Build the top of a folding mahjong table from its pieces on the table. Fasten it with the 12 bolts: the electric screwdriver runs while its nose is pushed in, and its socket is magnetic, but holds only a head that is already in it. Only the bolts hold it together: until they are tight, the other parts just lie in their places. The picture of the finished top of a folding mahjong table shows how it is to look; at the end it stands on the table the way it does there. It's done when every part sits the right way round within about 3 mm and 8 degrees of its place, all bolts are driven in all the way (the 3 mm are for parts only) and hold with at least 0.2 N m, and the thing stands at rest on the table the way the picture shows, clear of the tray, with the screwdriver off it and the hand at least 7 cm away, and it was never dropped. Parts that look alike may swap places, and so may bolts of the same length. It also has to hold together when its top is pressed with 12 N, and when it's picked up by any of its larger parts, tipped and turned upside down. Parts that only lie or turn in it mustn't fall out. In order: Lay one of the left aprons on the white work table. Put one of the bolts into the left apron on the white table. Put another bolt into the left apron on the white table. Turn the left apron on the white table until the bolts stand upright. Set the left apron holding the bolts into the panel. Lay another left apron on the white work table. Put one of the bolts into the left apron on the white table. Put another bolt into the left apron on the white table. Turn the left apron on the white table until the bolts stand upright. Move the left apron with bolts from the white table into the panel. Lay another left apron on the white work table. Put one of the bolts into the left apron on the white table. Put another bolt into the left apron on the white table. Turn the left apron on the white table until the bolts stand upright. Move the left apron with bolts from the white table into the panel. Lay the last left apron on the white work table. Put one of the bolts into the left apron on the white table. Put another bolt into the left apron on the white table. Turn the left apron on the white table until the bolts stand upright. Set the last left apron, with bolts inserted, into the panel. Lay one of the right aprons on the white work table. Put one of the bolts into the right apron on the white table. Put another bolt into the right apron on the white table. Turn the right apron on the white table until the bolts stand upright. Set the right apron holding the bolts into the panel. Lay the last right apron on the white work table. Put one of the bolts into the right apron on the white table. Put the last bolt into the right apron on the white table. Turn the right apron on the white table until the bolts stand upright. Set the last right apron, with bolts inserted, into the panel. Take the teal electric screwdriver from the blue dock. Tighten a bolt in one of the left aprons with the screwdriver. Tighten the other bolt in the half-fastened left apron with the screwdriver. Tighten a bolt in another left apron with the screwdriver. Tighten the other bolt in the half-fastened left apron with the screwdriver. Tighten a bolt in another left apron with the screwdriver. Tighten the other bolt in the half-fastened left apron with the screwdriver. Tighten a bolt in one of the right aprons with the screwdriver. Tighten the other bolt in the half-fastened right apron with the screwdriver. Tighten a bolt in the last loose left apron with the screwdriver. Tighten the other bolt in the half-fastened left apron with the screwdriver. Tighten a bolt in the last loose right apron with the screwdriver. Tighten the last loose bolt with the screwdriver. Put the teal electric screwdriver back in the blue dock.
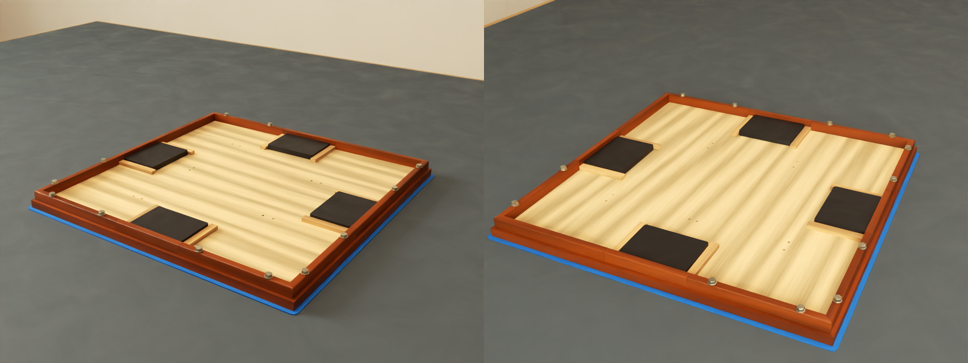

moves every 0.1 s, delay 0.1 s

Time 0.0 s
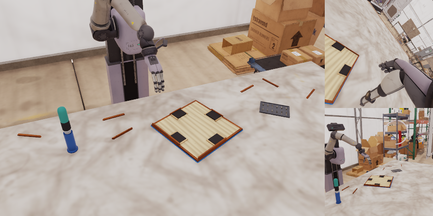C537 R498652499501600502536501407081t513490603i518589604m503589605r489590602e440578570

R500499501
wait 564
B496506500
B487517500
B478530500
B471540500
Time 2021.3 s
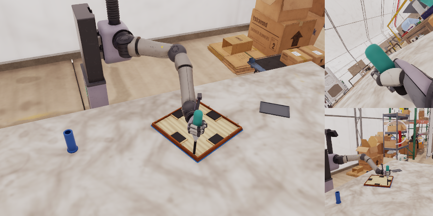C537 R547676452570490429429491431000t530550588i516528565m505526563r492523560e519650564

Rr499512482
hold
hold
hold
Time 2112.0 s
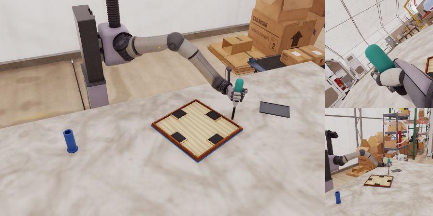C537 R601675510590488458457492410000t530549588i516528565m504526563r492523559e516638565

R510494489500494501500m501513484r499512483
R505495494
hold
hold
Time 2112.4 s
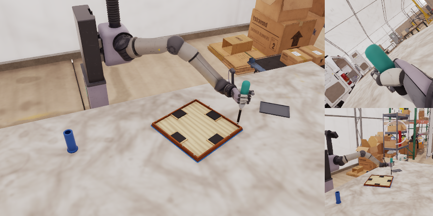C537 R605674506592489464463492408000t530550588i516528565m505526563r492523559e516639563

hold
Ri500508477
hold
Rr500512483
Rt497511494
Rm500513484
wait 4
Rt498511493
Rr499512483
hold
Rt499511494
hold
hold
hold
R498499500
R498501499
R497502498
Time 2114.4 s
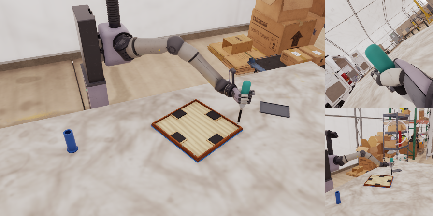C537 R605673506593489464463492408000t530549588i516528565m505526563r493523559e516639563

R497503498
R497502499
R497501500
R498500500
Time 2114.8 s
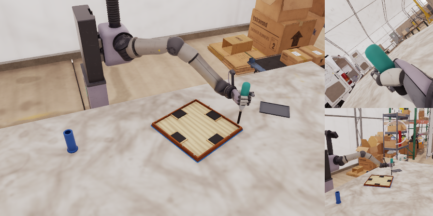C537 R605675505593489464463492408000t530549589i516528565m505526563r493523559e516640563

hold
R499499501
Ri501508477
hold
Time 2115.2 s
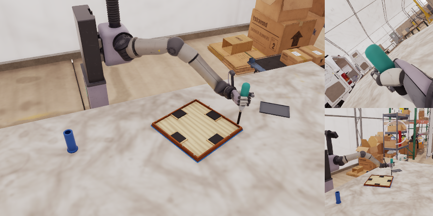C537 R604675505593489464463492408000t530549588i516528565m505526563r493523559e516641563

hold
Rm499513484r498512483
hold
hold
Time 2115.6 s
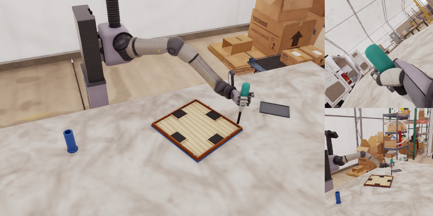C537 R605675505593489464463492408000t530549588i516528565m504526563r493523559e516641563

Rr499512483
Rm500513484
R499499501
R499499502
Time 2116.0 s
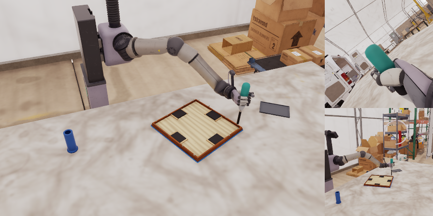C537 R605675505593489464463492408000t530549588i516528565m504526563r493523559e516641563

R500499503
R500499503m501513484
R500499503
R499499503
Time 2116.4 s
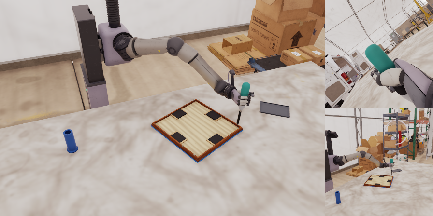C537 R605675506593489464463492408000t530549588i516528565m504526563r493523559e517641563

hold
R498499503i500508477
Rr500512483
R497497503
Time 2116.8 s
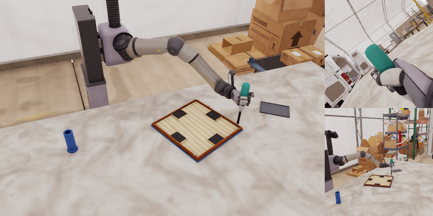C537 R605676506593489464463491408000t530549588i516528565m505526563r493523559e517641563

hold
hold
R498498501501500500500
R499498501
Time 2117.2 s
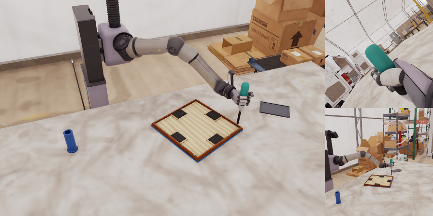C537 R604676507593488464463491408000t530549588i516528565m505526563r493523560e517640563

R499500500
R500501500r499512483
R500502500m500513483
hold
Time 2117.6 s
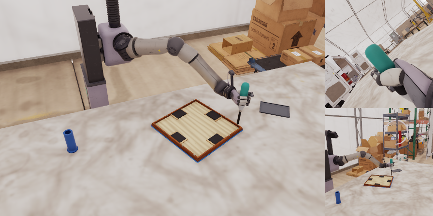C537 R604676506593488464463492407000t530549588i516528565m505526563r493523560e517641563

hold
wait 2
R499499500
R499498500
R500497500
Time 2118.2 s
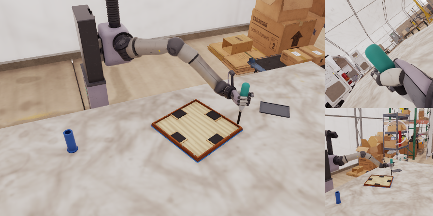C537 R605676506593489464463492407000t530549588i516528565m505526563r493523560e517641563

hold
Rm499513484r498512482
hold
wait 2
Rm500513484
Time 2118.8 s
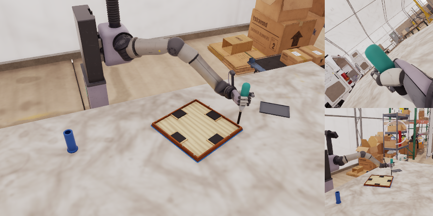C537 R605676506593489464463492407000t530549589i516528565m504526563r492523559e517641563

hold
Rr499512483
Rm501513484
hold
Rr500512483
R499500501
R499502501
R499503501
R499504500
R499504500
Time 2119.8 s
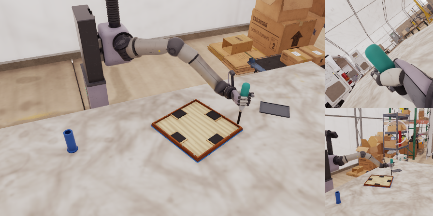C537 R605676506593489464463492407000t530549588i516528565m505526563r493523559e517642563

R499504500i501508477
R499504500
R499505500
hold
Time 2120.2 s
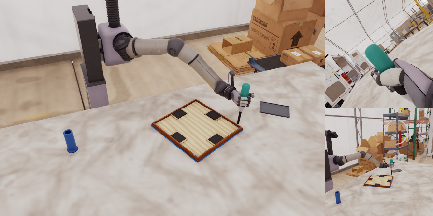C537 R605677506593489464463492407000t531549588i516528565m505526563r493523559e517642563

hold
R499504500r499512482
R499505500
hold
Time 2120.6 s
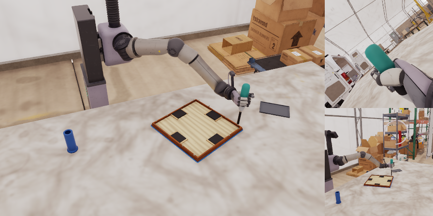C537 R605677506593489464463492407000t531549588i516528565m505526563r493523559e517643563

hold
R499505500
Rm499513484r498512483
hold
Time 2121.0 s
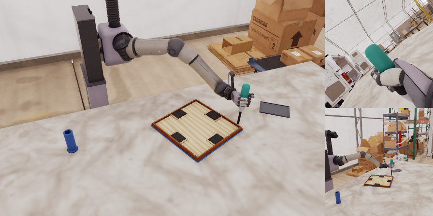C537 R605678506593489464463492407000t531549588i516528565m505526563r493523559e517643563

R499505500
hold
R499505500i500508477
R499506500
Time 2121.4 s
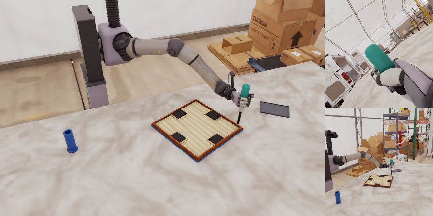C537 R605678506593489464463492407000t531549588i516528565m504526563r493523559e517643563

Rt497512494
R499505500m500514484
hold
R499505500t498512493
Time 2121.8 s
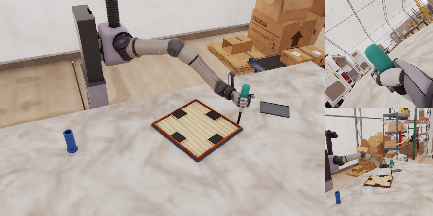C537 R605678506593489464463492407000t530549589i516528565m504526563r492523559e517643563

Rr499512482
R499506500
Rm501514484
R499505500t498512492
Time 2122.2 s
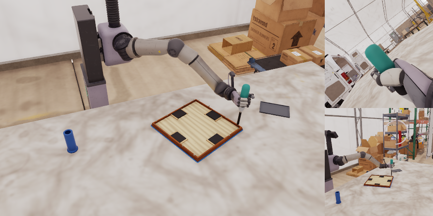C537 R605678506593489464463492407000t530549589i516528565m504526563r493523559e517643563

hold
R499505500
Rr500512482
R499506500
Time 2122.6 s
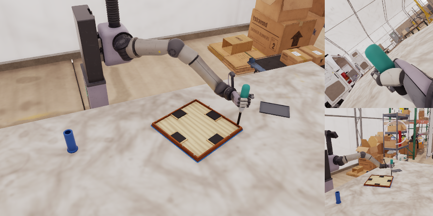C537 R605678506593489464463492407000t530550588i516528565m505526563r493523559e517643563

hold
R499505500
Rt499511494
R499505500m500513484
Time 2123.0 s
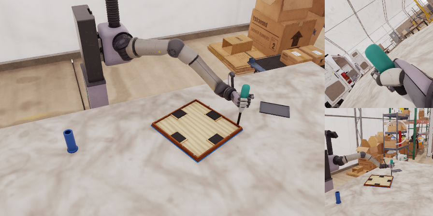C537 R605678506593489464463492407000t530550588i516528565m505526563r493523559e518644563

Rr499512482
R499505500
R499506500
Rm499513484
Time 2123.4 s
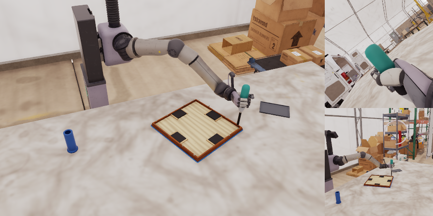C537 R605679506593489464463492407000t531549588i516528565m505526563r493523559e518644563

R499505500
R499505500r498512482
hold
hold
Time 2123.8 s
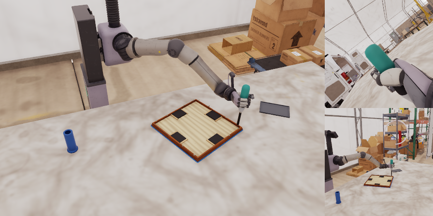C537 R605679506593489464463492407000t531549588i516528565m504526563r493523559e518644563

R499506500
hold
hold
Rt498511494
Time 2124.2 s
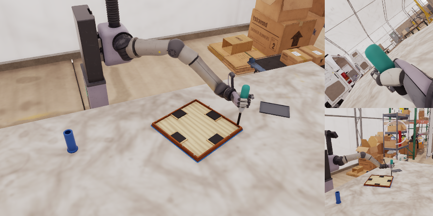C537 R605679506593489464463492407000t531549588i516528565m504526563r493523559e518644563

R499505500
Rm500514484
Rr499512483e490509478
hold
